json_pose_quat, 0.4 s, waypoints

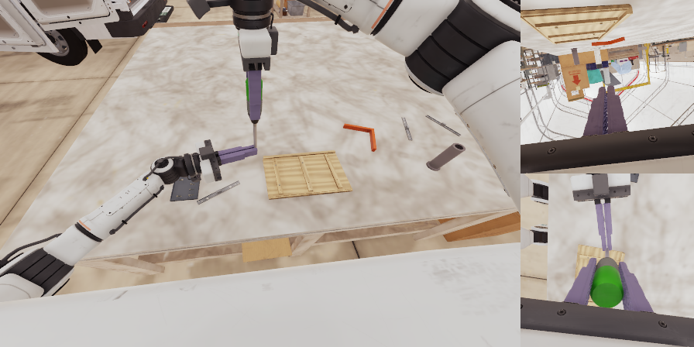R 521 -32 298, 0 1 -100, 100 3 0, 38. L 518 -23 148, 27 -96 -8, 96 27 0, 3. Base. Camera 141 -8 563, 56 -6 -82, -11 -99 0
{"right": {"position": [0.521, -0.032, 0.298], "rotation": [0.004, -0.695, -0.719, -0.003], "gripper": 0.038}, "left": {"position": [0.518, -0.023, 0.148], "rotation": [0.541, 0.444, 0.584, -0.411], "gripper": 0.003}, "base": [0.000, 0.000, 0.000]}

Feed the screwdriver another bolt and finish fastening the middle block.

{"right": {"position": [0.521, -0.032, 0.297], "rotation": [0.003, -0.695, -0.719, -0.004], "gripper": 0.028}, "left": {"position": [0.517, -0.023, 0.143], "rotation": [0.542, 0.444, 0.582, -0.412], "gripper": 0.017}}
